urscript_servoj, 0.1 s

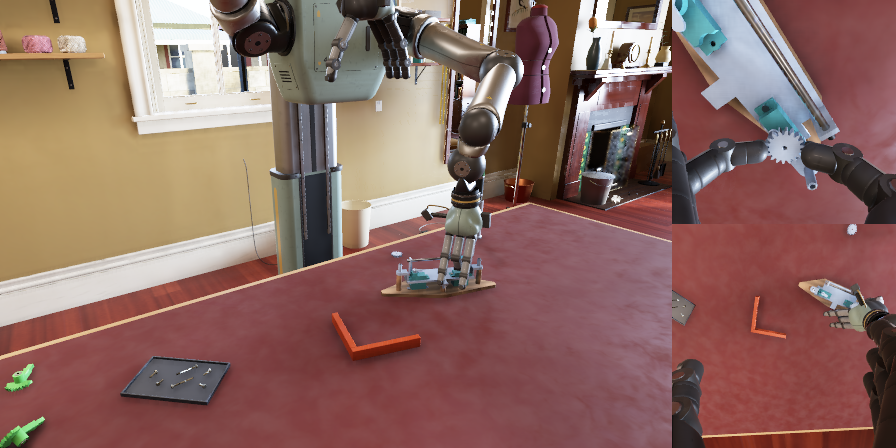R joints 135 36 -109 115 -84 36 74, 453 -175 1240, 0 0 -100, 0 100 0, 126, tips 0 -75 145, 23 74 147, 0 74 147, -23 74 147. L joints 72 10 -101 72 -73 -15 88, 523 48 818, 2 6 -100, -43 90 5, 23, tips 0 21 129, 23 -89 140, 0 -19 129, -23 -87 142. Torso joints 825. Base. Camera 1123 -669 1256, -79 50 -35, 54 84 -2
servoj([2.3615, 0.6350, -1.9038, 2.0038, -1.4624, 0.6297, 1.2964]) # right
rq_move(0) # right
set_thumb([0.000, -0.075, 0.145]) # right
set_index([0.023, 0.074, 0.147]) # right
set_middle([0.000, 0.074, 0.147]) # right
set_ring([-0.023, 0.074, 0.147]) # right
servoj([1.2510, 0.1813, -1.7615, 1.2631, -1.2825, -0.2704, 1.5278]) # left
rq_move(209) # left
set_thumb([0.000, 0.021, 0.129]) # left
set_index([0.023, -0.089, 0.140]) # left
set_middle([0.000, -0.019, 0.129]) # left
set_ring([-0.023, -0.087, 0.142]) # left
set_torso([0.825])
set_base([0.000, 0.000, 0.0000])

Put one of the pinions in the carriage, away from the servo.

servoj([1.2505, 0.1854, -1.7624, 1.2631, -1.2797, -0.2711, 1.5240]) # left
rq_move(239) # left
set_thumb([0.000, 0.013, 0.125]) # left
set_index([0.023, -0.090, 0.140]) # left
set_middle([0.000, -0.006, 0.123]) # left
set_ring([-0.023, -0.089, 0.140]) # left
set_base([0.000, 0.000, -0.0002])
